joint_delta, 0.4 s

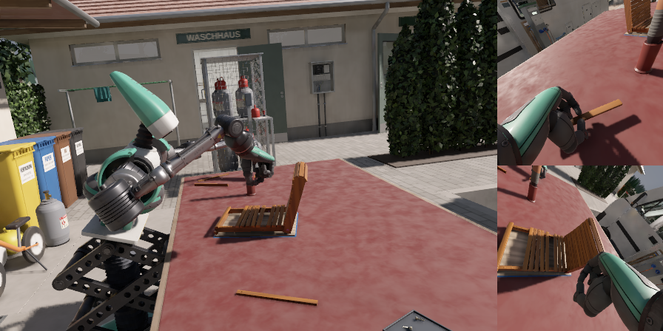R joints 153 89 -106 110 111 -79 -15, 490 -344 194, 0 0 -100, 77 64 0, 0, tips 17 39 105, 19 50 107, 7 44 66, -10 41 59, -21 40 53. L joints 91 59 -59 50 115 -85 -44, 616 422 27, -24 -30 -92, -78 62 0, 2, tips 18 -33 107, 19 -57 109, 7 -45 66, -10 -41 59, -22 -41 54. Torso joints 95. Base. Camera 355 -1294 481, 12 97 -22, 99 -14 -9

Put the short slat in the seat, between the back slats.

R500500500500500500500501t500502499i500499499m500500500r500500500l500500500 L574446506529447501625498t501496498i501505497m500500500r500500500l501501500
